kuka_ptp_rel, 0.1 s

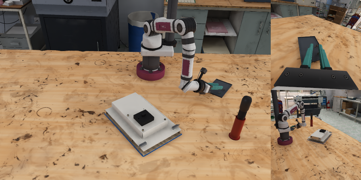R joints -29 63 112 62 84 -23, 179 358 40, -48 81 -34, 84 53 8, 19. Camera 1276 -46 815, -80 -3 -60, -4 100 0

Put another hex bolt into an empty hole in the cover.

PTP_REL {A1 -0.11, A2 -0.36, A3 2.78, A4 4.22, A5 0.08, A6 -1.56}
